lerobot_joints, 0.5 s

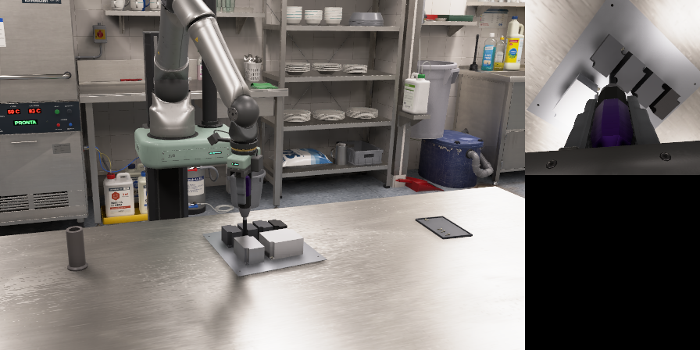R joints 7 40 22 109 -19 37 -23, 507 102 145, -5 4 -100, -77 64 7, 31. Torso joints 584. Base. Camera 1755 -285 595, -90 31 -29, 32 95 2
{"j1.pos": 6.6, "j2.pos": 40.3, "j3.pos": 22.1, "j4.pos": 109.4, "j5.pos": -19.0, "j6.pos": 37.0, "j7.pos": -23.1, "grip.pos": 28, "t1.pos": 583.7, "forward.pos": 0.0, "left.pos": 0.0, "turn_left.pos": 0.0}

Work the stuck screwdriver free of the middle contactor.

{"j1.pos": 7.5, "j2.pos": 41.4, "j3.pos": 22.5, "j4.pos": 109.3, "j5.pos": -18.6, "j6.pos": 36.3, "j7.pos": -24.1, "grip.pos": 19, "t1.pos": 583.0, "forward.pos": 0.0, "left.pos": 0.1, "turn_left.pos": 0.0}
